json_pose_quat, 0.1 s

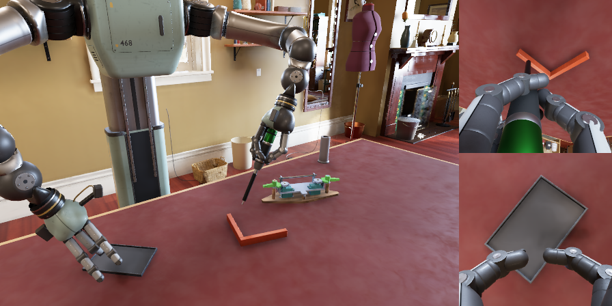R 474 -264 818, 0 50 -86, 100 0 0, 15, tips 0 -17 129, 23 103 129, 0 16 131, -23 103 129. L 518 188 948, 3 -46 -89, 93 34 -14, 22, tips 0 9 145, 23 5 140, 0 -31 148, -23 4 141. Base. Camera 1124 -318 1256, -79 50 -35, 54 84 -2
{"right": {"position": [0.474, -0.264, 0.818], "rotation": [0.186, -0.681, -0.684, -0.183], "gripper": 0.015, "thumb": [0.000, -0.017, 0.129], "index": [0.023, 0.103, 0.129], "middle": [0.000, 0.016, 0.131], "ring": [-0.023, 0.103, 0.129]}, "left": {"position": [0.518, 0.188, 0.948], "rotation": [0.145, 0.543, 0.806, -0.186], "gripper": 0.022, "thumb": [0.000, 0.009, 0.145], "index": [0.023, 0.005, 0.140], "middle": [0.000, -0.031, 0.148], "ring": [-0.023, 0.004, 0.141]}, "base": [0.000, 0.000, 0.000]}

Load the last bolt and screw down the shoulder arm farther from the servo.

{"right": {"index": [0.023, 0.102, 0.130], "ring": [-0.023, 0.102, 0.130]}, "left": {"position": [0.524, 0.235, 0.960], "rotation": [0.126, 0.575, 0.795, -0.148], "gripper": 0.007, "thumb": [0.000, -0.015, 0.131], "middle": [0.000, 0.007, 0.133]}}
